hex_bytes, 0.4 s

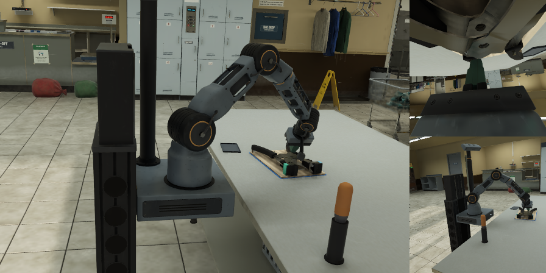R 381 497 1548, -8 77 63, -99 0 -13, 0. Base. Camera 567, 1 29 96, 100 -5 0

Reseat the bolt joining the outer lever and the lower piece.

7EA8027DB800800800FEB800800800
